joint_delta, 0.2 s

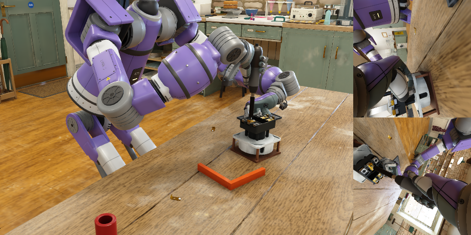R joints 86 35 -39 105 102 -63 -117, 543 10 1018, 66 66 -35, -73 67 -14, 0, tips 65 96 79, 21 36 80, 5 31 71, -11 30 66. L joints 68 34 -37 85 109 -83 -146, 496 52 812, 37 -76 -54, 90 44 0, 0, tips 16 -41 105, 19 -50 107, 7 -45 63, -11 -43 56. Torso joints 350. Base. Camera 883 -948 1254, -53 77 -36, 82 57 0

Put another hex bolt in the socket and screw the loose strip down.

R500500499499499499502500t499500501i500500498m500501497r500502497 L495499498495495502491501t503491495i502509494m500500500r500500500
